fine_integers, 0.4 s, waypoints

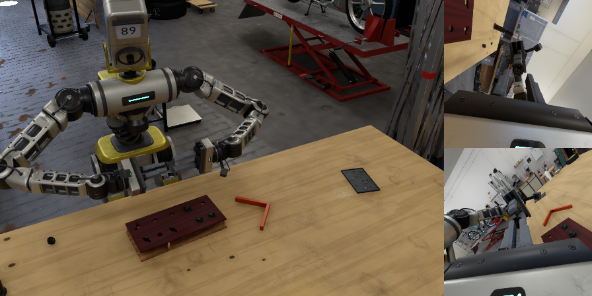R 346 -16 995, 0 100 0, 87 0 -50, 9. L 345 37 995, 0 -100 -1, 15 -1 99, 34. Base. Camera 1405 -361 1794, -74 39 -55, 47 88 0
34627,-1558,99544,-14137,-8147,-8194,912,34533,3680,99501,15731,1195,-1200,3377,0,0,0

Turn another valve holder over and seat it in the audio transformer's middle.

34625,-1551,99545,-14134,-8147,-8195,630,34618,1575,99589,15764,1561,-1416,3377,0,5,1
